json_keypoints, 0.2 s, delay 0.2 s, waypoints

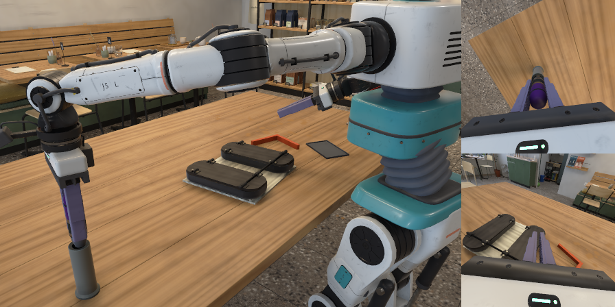R 442 59 179, 63 63 -45, 71 -71 0, 7. L 173 789 151, 0 2 -100, 100 0 0, 32. Base. Camera -482 880 565, 76 -51 -40, -55 -83 0
{"right": {"points": [366.7, -16.5, 233.5, 432.8, 68.9, 179.4, 452.1, 49.6, 179.4]}, "left": {"points": [173.5, 787.2, 271.2, 199.2, 789.0, 151.2, 147.2, 789.2, 151.3]}, "base": [0.0, 0.0, 0.000]}

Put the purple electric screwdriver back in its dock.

{"right": {"points": [366.3, -15.8, 233.7, 432.3, 69.5, 179.2, 452.4, 49.1, 179.1]}, "left": {"points": [170.6, 786.4, 270.9, 181.0, 787.5, 151.0, 161.0, 787.7, 150.9]}, "base": [0.1, 0.0, 0.000]}
